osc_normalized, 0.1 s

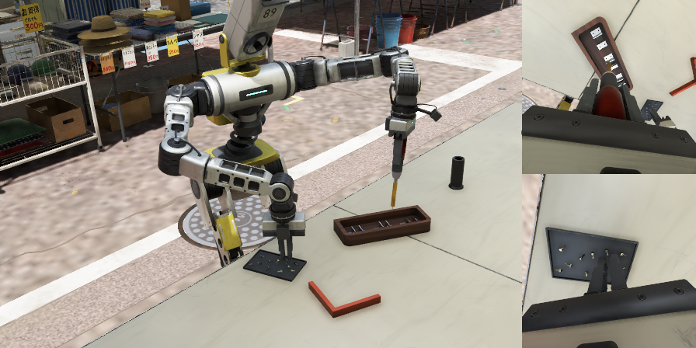R 502 -145 36, -1 3 -100, 58 82 2, 7. L 519 224 229, 3 -12 -99, 56 -82 12, 35. Base. Camera 1668 -807 930, -80 41 -43, 48 87 -6

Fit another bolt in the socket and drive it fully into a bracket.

[-0.004, 0.000, -0.028, 0.000, 0.000, 0.000, 0.84, 0.031, 0.090, -0.050, 0.052, 0.012, -0.026, 0.55, 0.000, 0.000, 0.000]
